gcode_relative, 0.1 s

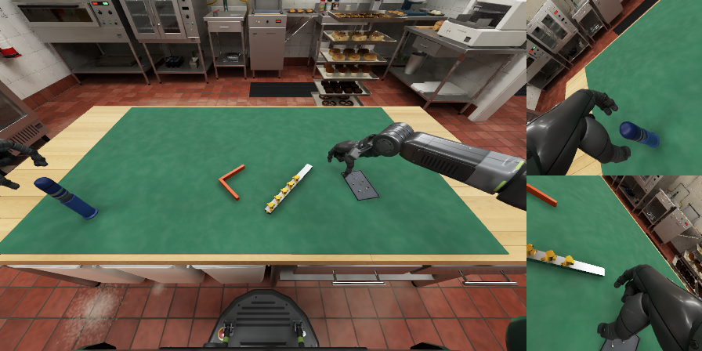R 562 -280 113, 0 -1 -100, 90 43 0, 47, tips 15 4 124, 15 89 125, 6 43 74, -10 40 66, -21 39 60. L 421 649 234, 0 -1 -100, -100 0 0, 66, tips 15 -6 125, 24 -87 126, 6 -87 126, -10 -40 66, -21 -39 59. Base. Head 0 46. Camera 102 1 593, 65 0 -76, 0 -100 0

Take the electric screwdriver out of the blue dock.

T2 G91 G1 X0.2 Y0.4 Z-11.0 A0.0 B0.0 C0.0 S66.5
